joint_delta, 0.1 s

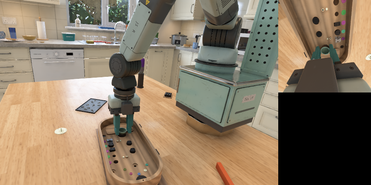R joints -27 57 -34 121 -103 -29 31, 394 -39 49, 0 0 -100, 99 -16 0, 32. Camera 606 414 370, -47 -81 -35, -87 48 7

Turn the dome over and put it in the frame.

R507509510497515507486497
